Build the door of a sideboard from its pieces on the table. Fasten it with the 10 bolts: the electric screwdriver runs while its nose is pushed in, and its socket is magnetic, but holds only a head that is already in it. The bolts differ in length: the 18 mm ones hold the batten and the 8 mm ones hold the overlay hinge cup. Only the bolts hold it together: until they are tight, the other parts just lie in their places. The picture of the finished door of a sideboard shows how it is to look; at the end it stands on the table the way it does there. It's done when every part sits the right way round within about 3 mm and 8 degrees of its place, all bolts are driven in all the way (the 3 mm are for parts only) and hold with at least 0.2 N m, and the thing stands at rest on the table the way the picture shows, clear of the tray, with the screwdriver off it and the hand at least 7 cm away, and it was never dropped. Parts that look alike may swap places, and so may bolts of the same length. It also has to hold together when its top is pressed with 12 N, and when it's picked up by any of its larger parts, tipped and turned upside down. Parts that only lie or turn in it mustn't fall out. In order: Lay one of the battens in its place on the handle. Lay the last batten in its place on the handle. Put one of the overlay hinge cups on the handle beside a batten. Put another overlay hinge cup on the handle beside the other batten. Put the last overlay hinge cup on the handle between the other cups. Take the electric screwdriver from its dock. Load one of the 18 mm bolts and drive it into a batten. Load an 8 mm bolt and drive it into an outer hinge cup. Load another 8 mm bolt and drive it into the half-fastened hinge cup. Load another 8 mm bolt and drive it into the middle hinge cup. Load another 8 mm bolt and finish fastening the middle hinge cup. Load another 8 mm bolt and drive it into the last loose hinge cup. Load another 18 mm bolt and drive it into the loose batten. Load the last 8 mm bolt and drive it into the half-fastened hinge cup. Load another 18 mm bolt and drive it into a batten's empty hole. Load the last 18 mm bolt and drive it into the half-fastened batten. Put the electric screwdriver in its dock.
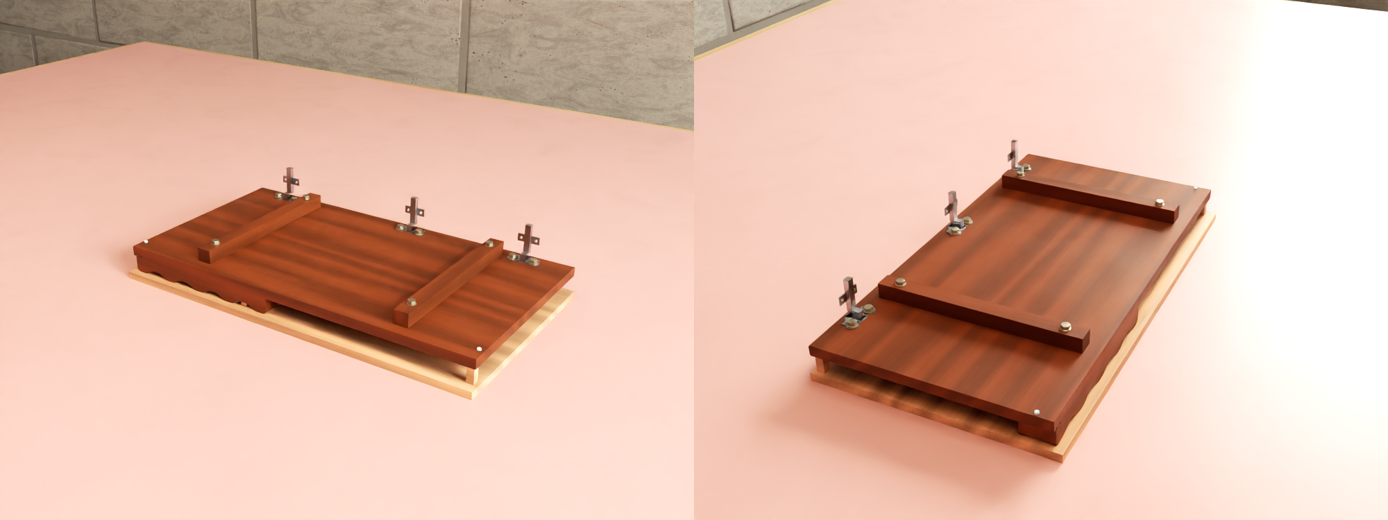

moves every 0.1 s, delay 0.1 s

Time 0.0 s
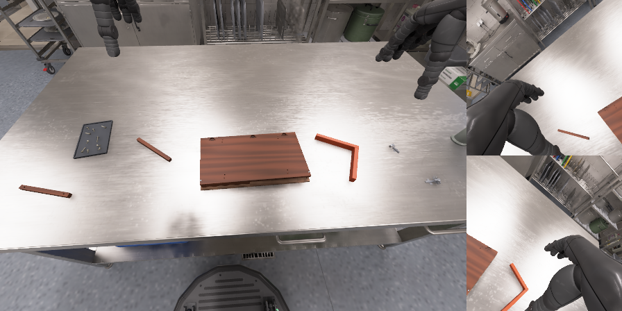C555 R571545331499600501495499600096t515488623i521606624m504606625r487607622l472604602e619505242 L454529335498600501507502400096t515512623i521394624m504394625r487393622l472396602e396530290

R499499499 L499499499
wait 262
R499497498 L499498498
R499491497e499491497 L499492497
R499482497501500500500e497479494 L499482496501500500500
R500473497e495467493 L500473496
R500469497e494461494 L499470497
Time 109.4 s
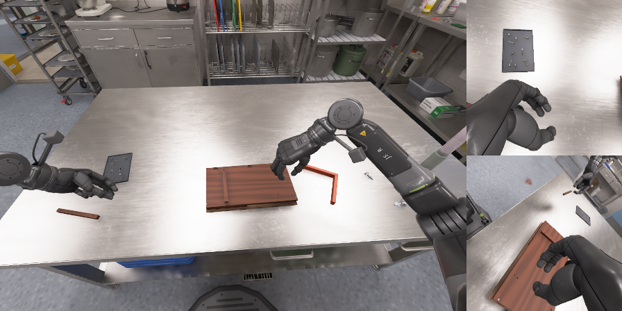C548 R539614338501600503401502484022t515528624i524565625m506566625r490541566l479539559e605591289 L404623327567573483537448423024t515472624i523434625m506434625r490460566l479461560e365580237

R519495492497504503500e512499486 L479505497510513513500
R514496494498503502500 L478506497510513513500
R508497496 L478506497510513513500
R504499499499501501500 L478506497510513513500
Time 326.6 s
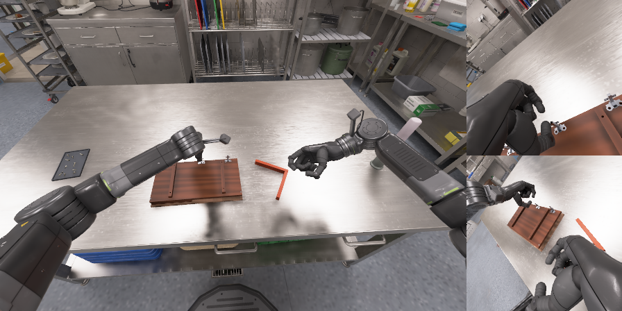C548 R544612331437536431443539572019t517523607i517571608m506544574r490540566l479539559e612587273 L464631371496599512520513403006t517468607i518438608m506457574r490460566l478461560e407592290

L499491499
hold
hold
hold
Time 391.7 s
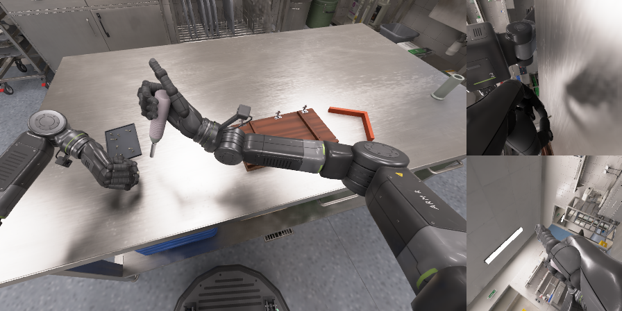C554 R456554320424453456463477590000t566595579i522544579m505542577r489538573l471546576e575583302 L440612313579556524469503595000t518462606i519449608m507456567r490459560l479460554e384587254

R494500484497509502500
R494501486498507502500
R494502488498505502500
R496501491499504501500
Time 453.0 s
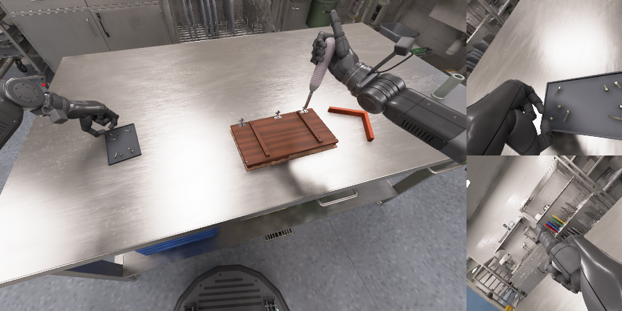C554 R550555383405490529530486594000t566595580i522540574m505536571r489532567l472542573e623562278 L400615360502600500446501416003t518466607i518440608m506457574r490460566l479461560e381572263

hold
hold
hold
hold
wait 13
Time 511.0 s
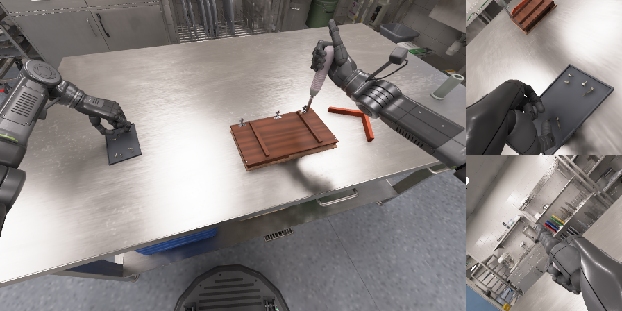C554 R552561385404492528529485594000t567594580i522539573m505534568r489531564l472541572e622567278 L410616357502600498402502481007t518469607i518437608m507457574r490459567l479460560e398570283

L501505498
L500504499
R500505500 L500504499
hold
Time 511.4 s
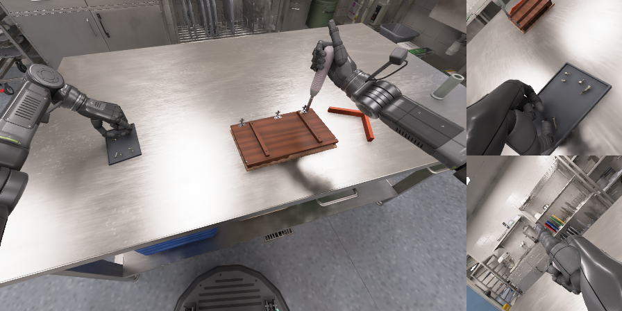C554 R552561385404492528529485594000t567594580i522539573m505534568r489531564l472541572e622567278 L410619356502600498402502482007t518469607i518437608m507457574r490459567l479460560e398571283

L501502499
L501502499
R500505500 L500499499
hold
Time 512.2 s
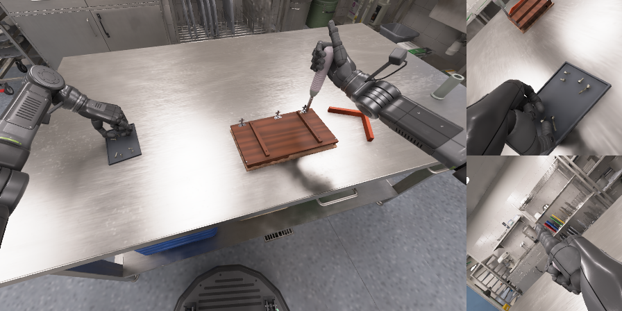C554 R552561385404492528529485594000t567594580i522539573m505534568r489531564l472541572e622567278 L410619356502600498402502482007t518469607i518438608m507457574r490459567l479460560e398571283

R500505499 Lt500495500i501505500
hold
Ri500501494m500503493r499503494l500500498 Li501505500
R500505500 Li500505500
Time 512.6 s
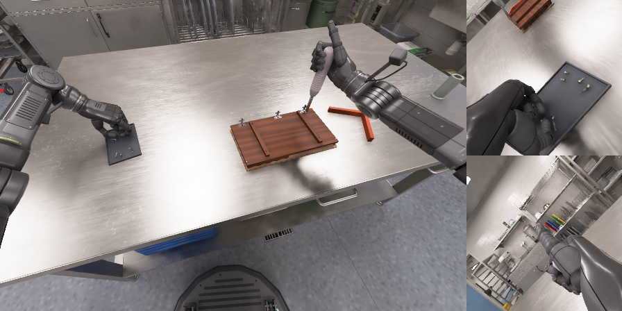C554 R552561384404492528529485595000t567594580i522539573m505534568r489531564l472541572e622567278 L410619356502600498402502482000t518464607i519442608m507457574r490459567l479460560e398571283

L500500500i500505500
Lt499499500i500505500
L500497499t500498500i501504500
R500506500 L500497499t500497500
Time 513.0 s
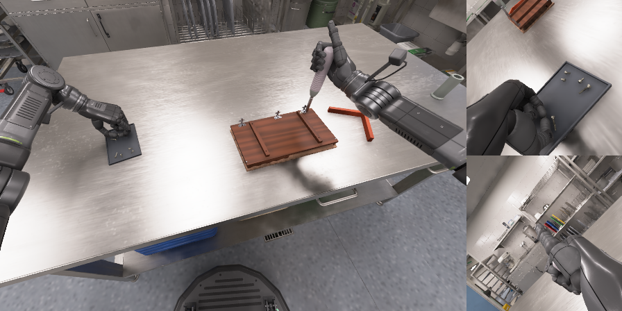C554 R552561385404492528529485594000t567594580i521538573m505534568r489531564l472541572e622567278 L410619356502600498402502482000t518463607i519447608m507457574r490459567l479460560e398571283

L500500499t500496500
Lt500495500
Lt500499499i500502499m500500499r500500499l500500499
Lm500500498r500500498
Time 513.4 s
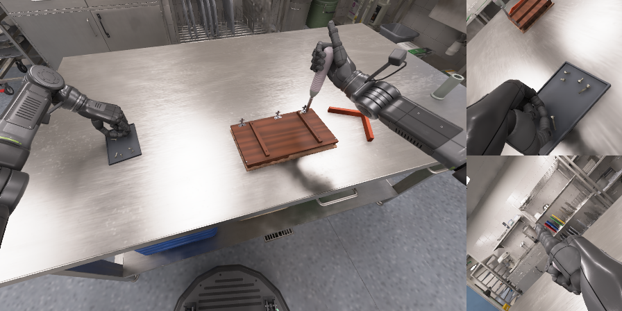C554 R552561385404492528529485594000t567594580i521538573m505534568r489531564l472541572e622568278 L410619356502600498402502482000t517460607i520448609m507457574r490459567l479460560e398571283

Lr500500497l500500498
R500506500 Lm500500498
L500498499
L500494499l500500499
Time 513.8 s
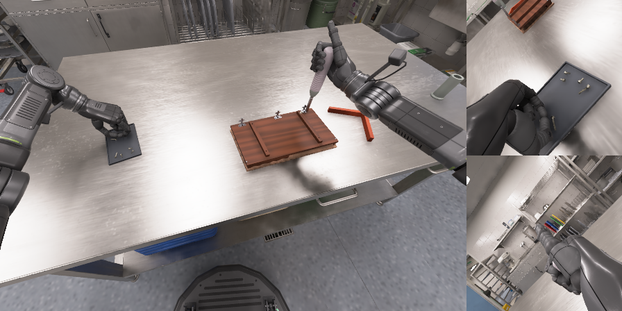C554 R552561385404492528529485594000t567594580i521538573m505534568r489531564l472541572e622568278 L410619356502600498402502482000t517462607i519448608m507457572r490460564l479460558e398571283

L500492499m500500499
L501492500r500500499
L501495500
hold
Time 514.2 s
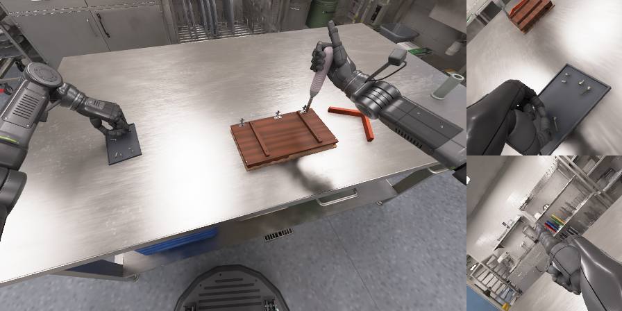C554 R552561385404493528529485594000t567594580i521538573m505534568r489531564l472541572e622567278 L410617356502600498402502482000t517462607i519449608m507457571r490460563l479460557e397571283

L500498499
hold
hold
hold
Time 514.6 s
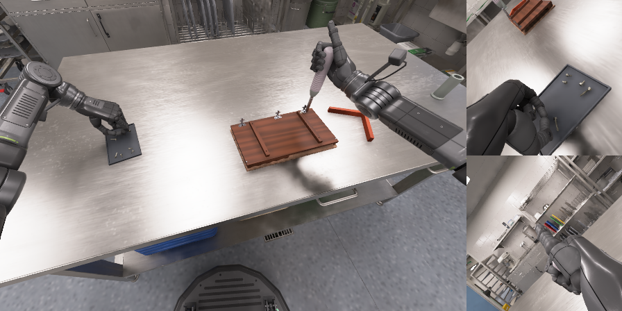C554 R552561385404493528529485594000t567594580i521538573m505534568r489531564l472541572e622568278 L410617356502600498402502482000t517462607i519449608m507457571r490460563l479460557e397571283

Lt500499500i500501500
Lt500501500i500499500
Li500498500
Lt500507501i499491500m500500502r500500502l500500501
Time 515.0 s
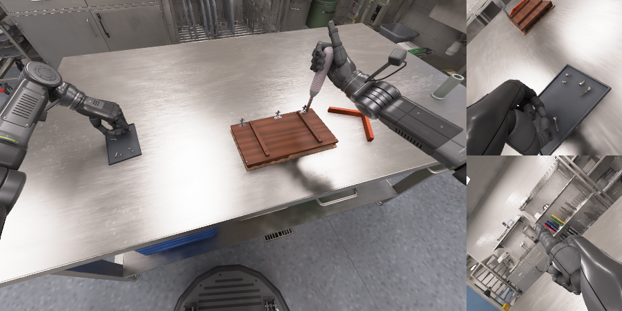C554 R552561385404493528529485594000t567594580i521538573m505534568r489531564l472541572e622568278 L410617356502600498402502482000t517462607i519448608m507457571r490460563l479460557e397571283

Lt500505500l500500502
Lm500500503
Lt500500499r500500501
Li500499499r500500501
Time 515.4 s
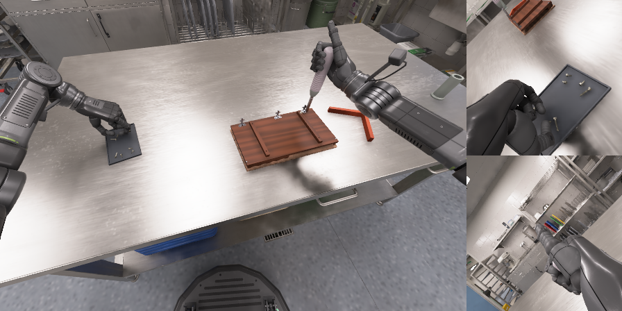C554 R552561385404493528529485594000t567594580i521538573m505534568r489531564l472541572e622568278 L410617356502600498402502482004t517467607i518440608m507457573r490460565l479460559e397571283

Ll500501501
hold
hold
hold
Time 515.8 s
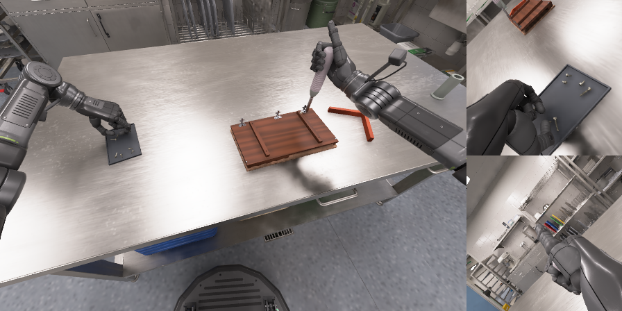C554 R552561385404493528529485594000t567594580i521538573m505534568r489531564l472541572e622568278 L410617356502600498402502482004t517466606i518439607m507457574r490460566l478461560e397571283

hold
L501498500
L501496502
L500493504
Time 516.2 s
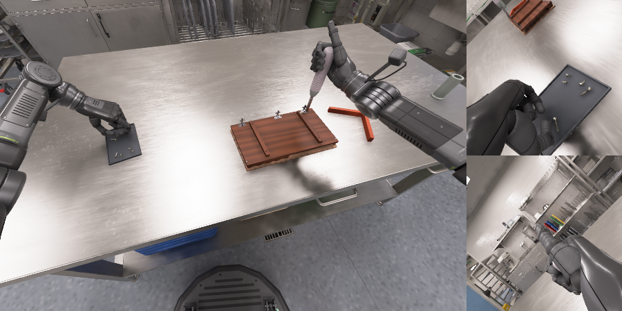C554 R552561385404493528529485594000t567594580i521538573m505534568r489531564l472541572e622568278 L410617356502600498402502482004t517466606i518439607m507457574r490460566l478461560e397571283

L500492506
L500492505
L500494504
L500496503
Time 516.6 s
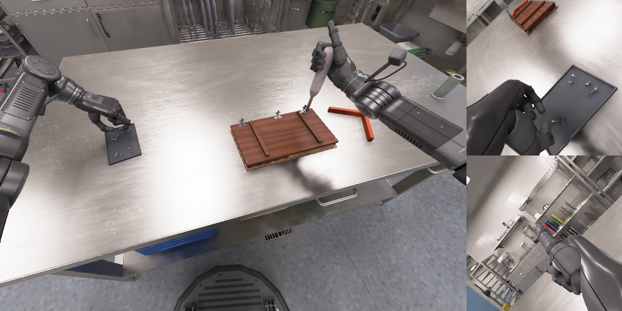C554 R552561385404492528529485594000t567594580i521538573m505534568r489531564l472541572e622568278 L410614358502600498402502482004t517466606i518439607m507457574r490460566l478461560e400568285

hold
L500498500
hold
hold
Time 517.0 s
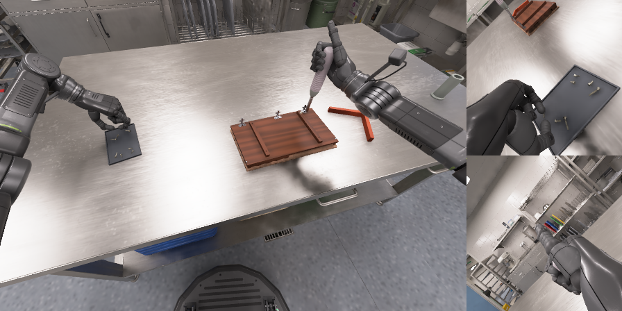C554 R552561385404493528529485594000t567594580i521538573m505534568r489531564l472541572e622568278 L410613359502600498402502482004t517466606i518439607m507457574r490460566l478461560e401567287

hold
hold
hold
hold
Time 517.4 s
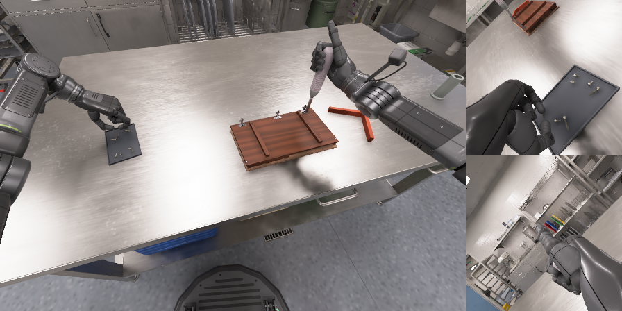C554 R552561385404493528529485594000t567594580i521538573m505534568r489531564l472541572e622567278 L410613359502600498402502482004t517466606i518439607m507457574r490460566l478461560e401567287

hold
hold
hold
hold
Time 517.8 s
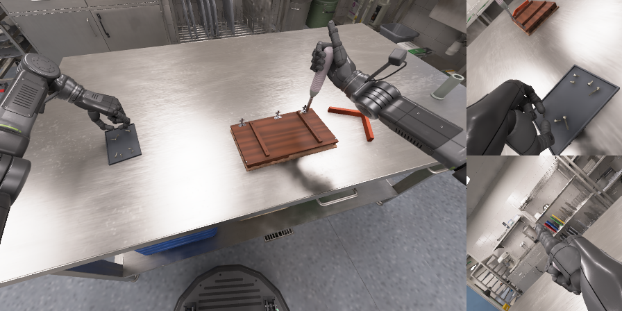C554 R552561385404493528529485594000t567594580i521538573m505534568r489531564l472541572e622568278 L410613359502600498402502482004t517466606i518439607m507457574r490460566l478461560e401567287

hold
hold
hold
hold
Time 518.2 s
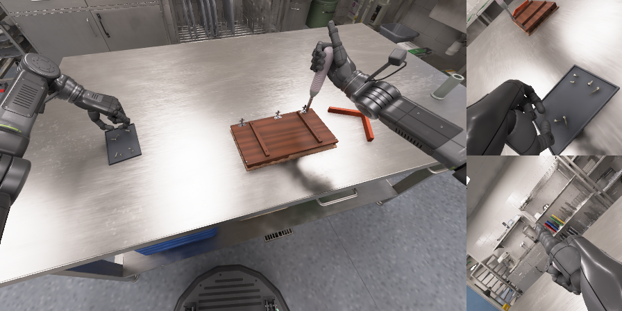C554 R552561385404493528529485594000t567594580i521538573m505534568r489531564l472541572e622568278 L410613359502600498402502482004t517466606i518439607m507457574r490460566l478461560e401567287

hold
hold
hold
hold
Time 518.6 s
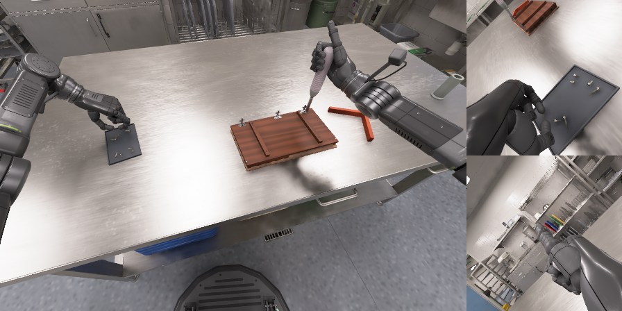C554 R552561385404493528529485594000t567594580i521538573m505534568r489531564l472541572e622568278 L410613359502600498402502482004t517466606i518439607m507457574r490460566l478461560e401567287

hold
hold
hold
hold
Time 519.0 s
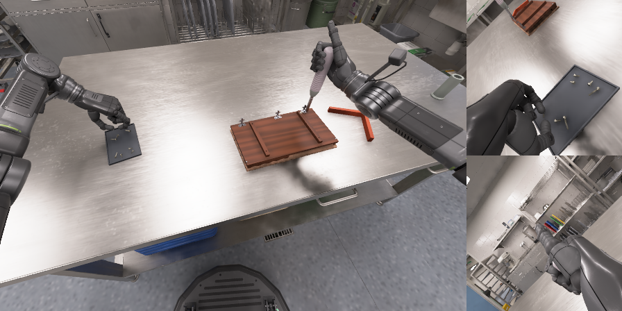C554 R552561385404493528529485594000t567594580i521538573m505534568r489531564l472541572e622568278 L410613359502600498402502482004t517466606i518439607m507457574r490460566l478461560e401567287

hold
L501498499
L500493500
L500487500
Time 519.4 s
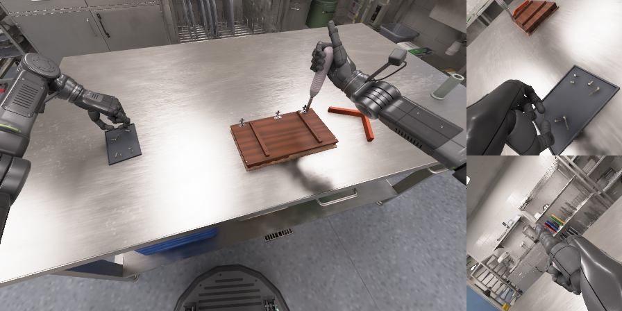C554 R552561385404493528529485594000t567594580i521538573m505534568r489531564l472541572e622568278 L410613359502600498402502482004t517466606i518439607m507457574r490460566l478461560e401567287

L501480500
L501476499
L501474500
L501476500
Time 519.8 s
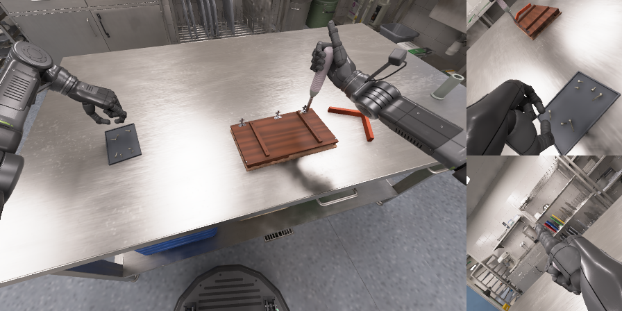C554 R552561385404493528529485594000t567594580i521538573m505534568r489531564l472541572e622567278 L410604359502600498402502482004t517466606i518439607m507457574r490460566l478461560e400563287

L501480499
L500483499
L500487499
L500491500
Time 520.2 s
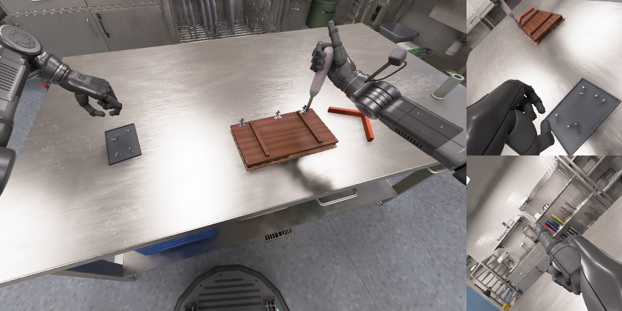C554 R552561385404492528529485594000t567594580i521538573m505534568r489531564l472541572e622568278 L410598359502600498402502482004t517466606i518439607m507457574r490460566l478461560e399561287

hold
hold
hold
hold
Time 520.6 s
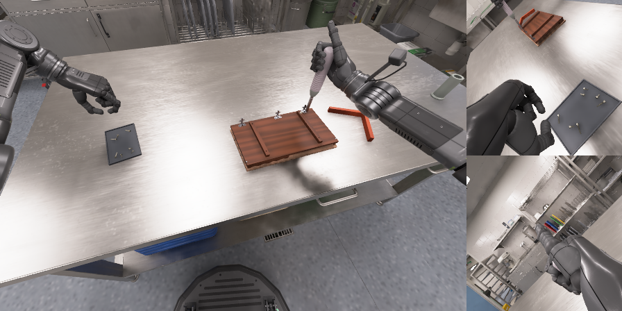C554 R552561385404493528529485594000t567594580i521538573m505534568r489531564l472541572e622568278 L410597360502600498402502482004t517466606i518439607m507457574r490460566l478461560e400560288

hold
L500500499
L499503498500503500500
L497507497500506500500
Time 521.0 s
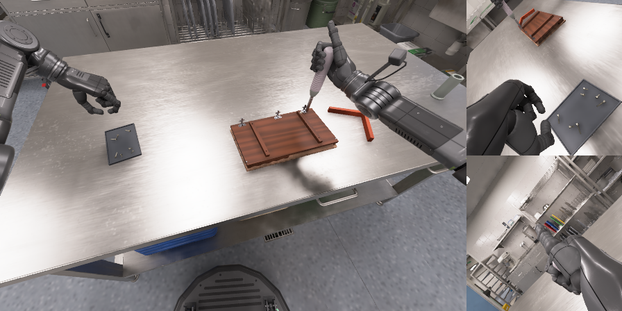C554 R552561385404493528529485594000t567594580i521538573m505534568r489531564l472541572e622567278 L410597360502600498402502483004t517466606i518439607m507457574r490460566l478461560e400560288

L497508496500508500500
L498506496500506500500
hold
hold
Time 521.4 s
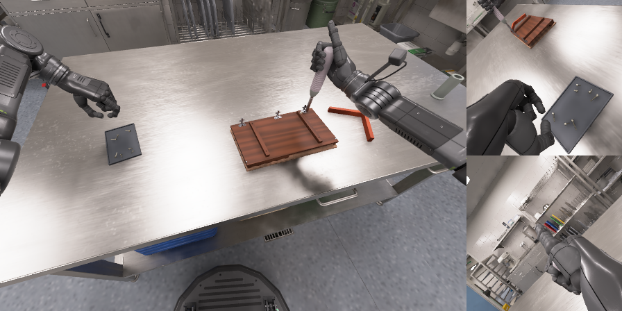C554 R552561385404493528529485594000t567594580i521538573m505534568r489530564l472541572e622567278 L409600358502600498400502491004t517466606i518439607m507457574r490460566l478461560e402559289

hold
hold
hold
L501505499
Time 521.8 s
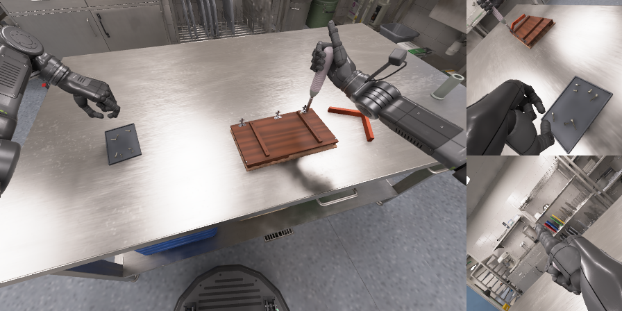C554 R552561385404493528529485594000t567594580i521538573m505534568r489530564l472541572e622567278 L409600358502600498400502491004t517466606i518439607m507457574r490460566l478461560e402559289

L501512499
L502520499
L501525499
L501525499
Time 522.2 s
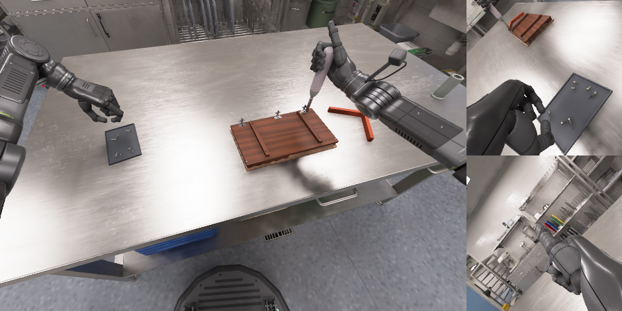C554 R552561385404492528529485594000t567594580i521538573m505534568r489530564l472541572e622568278 L409606358502600498400502491004t517466606i518439607m507457574r490460566l478461560e402561289

L500522499
L500515500
L500510499
L501505499
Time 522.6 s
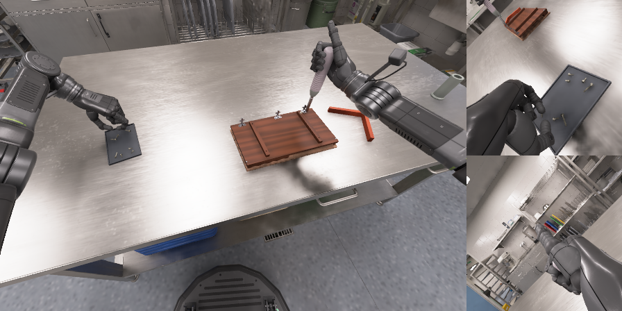C554 R552561385404493528529485594000t567594580i521538573m505534568r489530564l472541572e622567278 L409614358502600498400502491004t517466606i518439607m507457574r490460566l478461560e404564289

hold
hold
L500499499
hold
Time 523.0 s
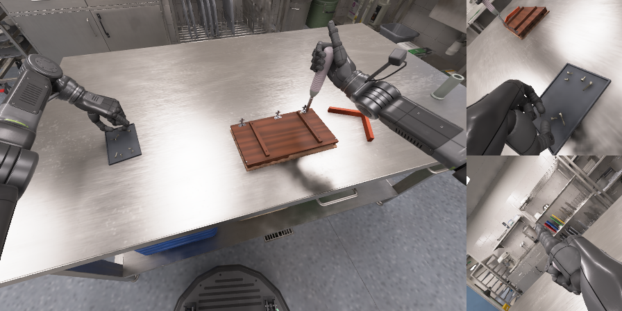C554 R552561385404493528529485594000t567594580i521538573m505534568r489530564l472541572e622567278 L409615358502600498400502491004t517466606i518439607m507457574r490460566l478461560e404565289

hold
hold
hold
hold
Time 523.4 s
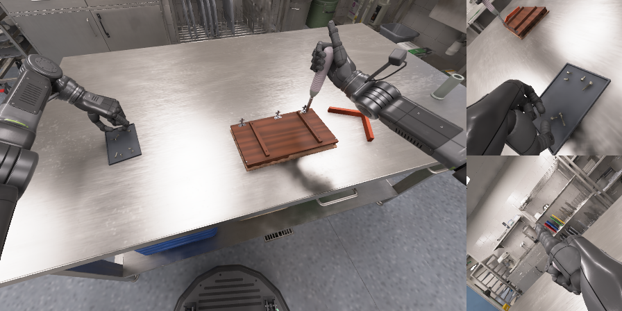C554 R552561385404492528529485594000t567594580i521538573m505534568r489530564l472541572e622568278 L409615358502600498400502491004t517466606i518439607m507457574r490460566l478461560e404565289

hold
L501500498
L501501496
L500502494
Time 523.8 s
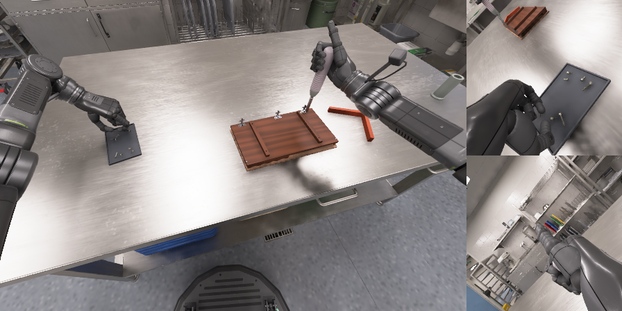C554 R552561385404493528529485594000t567594580i521538573m505534568r489530564l472541572e622568278 L409615358502600498400502491004t517466606i518439607m507457574r490460566l478461560e404565289

L499501493
L499502493
L500503495
L501505496
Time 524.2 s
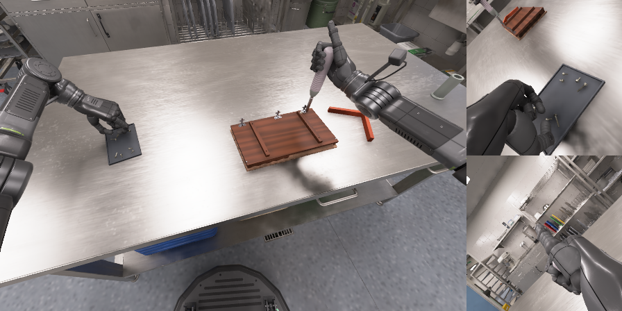C554 R552561385404493528529485594000t567594580i521538573m505534568r489530564l472541572e622567278 L409616356502600498400502491004t517466606i518439607m507457574r490460566l478461560e401568286

L501505498
L500505499
L500505499
L500504499
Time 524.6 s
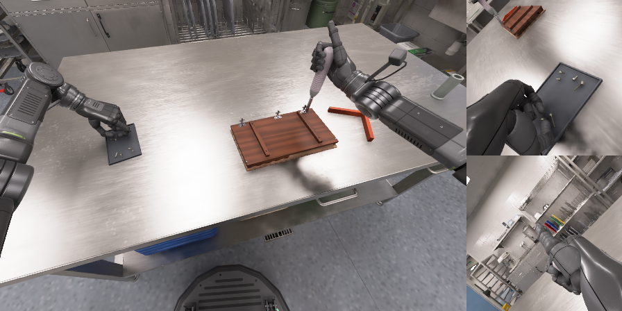C554 R552561385404493528529485594000t567594580i521538573m505534568r489530564l472541572e622568278 L409619355502600498400502491004t517466606i518439607m507457574r490460566l478461560e400570285

L501502499500501501500
L501501499
L500499499500500500500
Li499500501
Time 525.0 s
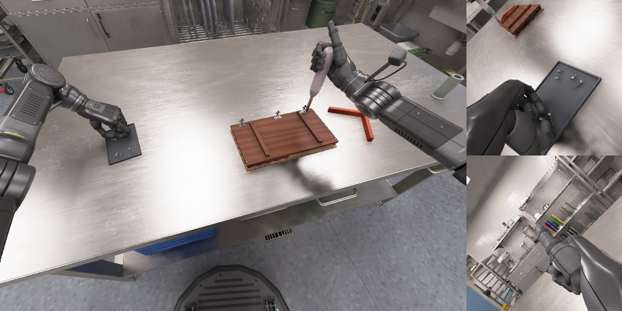C554 R552561385404492528529485594000t567594580i521538573m505534568r489530564l472541572e622568278 L409619355502600498400501492004t517466606i518439607m507457574r490460566l478461560e401570286

hold
hold
hold
Lt500497500i500504500
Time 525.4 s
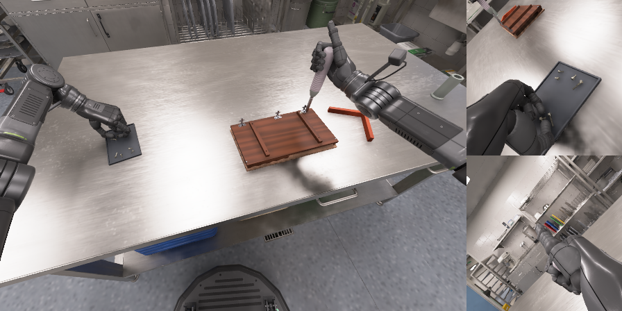C554 R552561385404493528529485594000t567594580i521538573m505534568r489530564l472541572e622568278 L409619355502600498400502491004t517466606i518440608m507457574r490460566l478461560e401570286

Lt500496500i500505500
Lt500496500i501505500
Li501505500
L501499500t500498500i501505500
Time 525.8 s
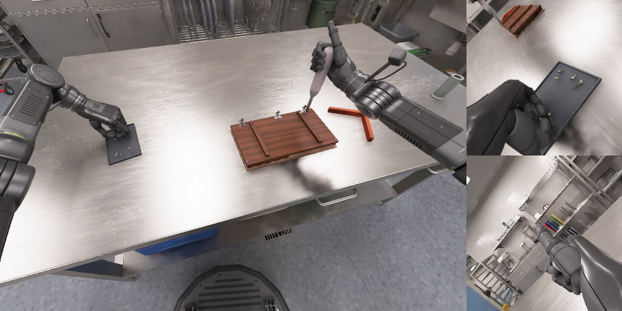C554 R552561385404492528529485594000t567594580i521538573m505534568r489530564l472541572e622568278 L409619355502600498400502491000t517463606i519444608m507457574r490460566l478461560e400570286

hold
Lt500497500
Lt500496500
Lt500500499i500501499m499500499
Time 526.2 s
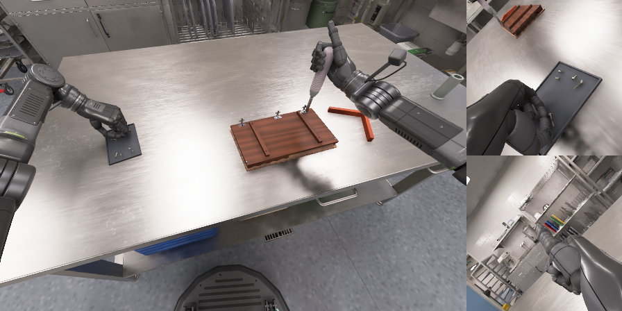C554 R552561385404493528529485594000t567594580i521538573m505534568r489530564l472541572e622568278 L409619355502600498400502491000t517461607i519448608m507457574r490460566l478461560e401570286

L500500499m500500498r500500499l501499498
Lr500500498
L500500499i500502499m500500498
L500500499t500499500l500500499
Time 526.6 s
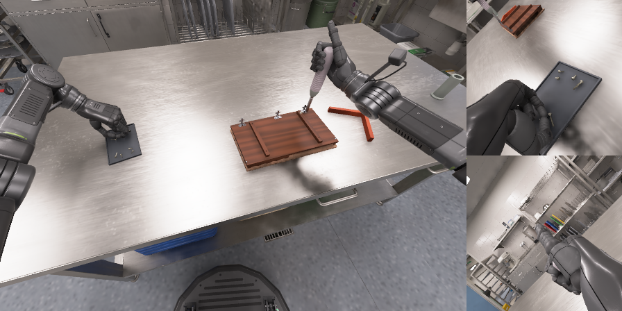C554 R552561385404493528529485594000t567594580i521538573m505534568r489530564l472541572e622567278 L409619355502600498400502491000t517462606i519448607m507457572r490460564l479460558e401570286

Lr500500499
Li500501500m500500499
hold
hold
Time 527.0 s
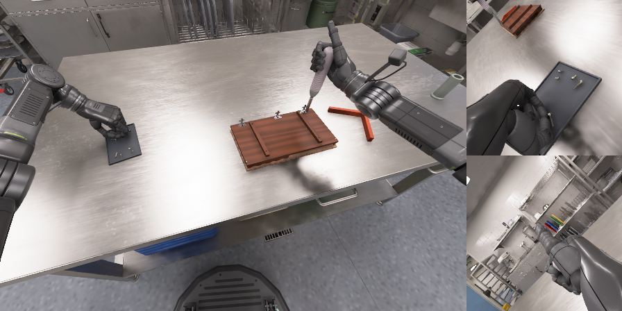C554 R552561385404492528529485594000t567594580i521538573m505534568r489530564l472541572e622568278 L409619355502600498400502491000t517462606i519448608m506456571r490460563l479461557e401570286

hold
hold
hold
hold
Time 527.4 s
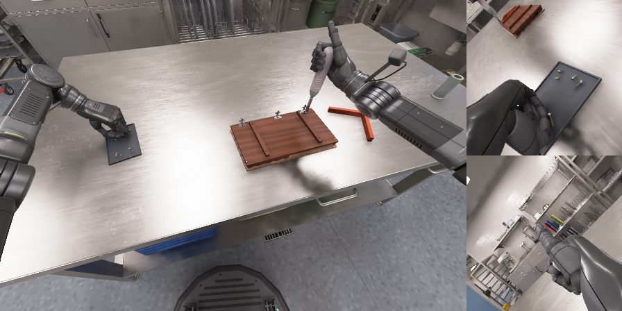C554 R552561385404492528529485594000t567594580i521538573m505534568r489530564l472541572e622568278 L409619355502600498400502491000t517462606i519448608m506456571r490460563l479461557e401570286

hold
L500499499
L500495499
L500493499
